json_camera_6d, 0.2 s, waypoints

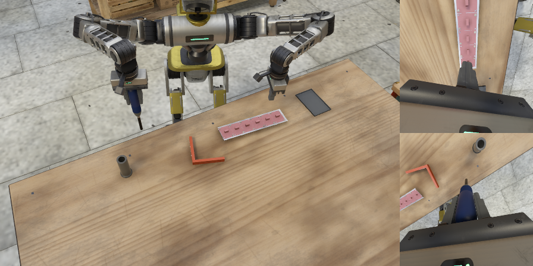R -225 -113 1095, 0 60 80, -100 7 -6, 32. L 291 -147 1293, -1 60 80, -10 -80 59, 0. Base. Camera 1876, 0 -60 -80
{"right": {"position": [-0.225, -0.113, 1.095], "rotation": [0.092, 0.798, -0.595, -0.996, 0.074, -0.055], "gripper": 0.032}, "left": {"position": [0.291, -0.147, 1.293], "rotation": [-0.995, 0.075, -0.064, -0.098, -0.799, 0.593], "gripper": 0.000}, "base": [0.000, 0.000, 0.000]}

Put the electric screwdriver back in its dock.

{"right": {"position": [-0.249, -0.079, 1.072], "rotation": [0.092, 0.796, -0.599, -0.996, 0.072, -0.058], "gripper": 0.000}, "left": {"position": [0.291, -0.147, 1.293], "rotation": [-0.995, 0.075, -0.064, -0.098, -0.799, 0.593], "gripper": 0.000}, "base": [0.000, 0.000, 0.000]}
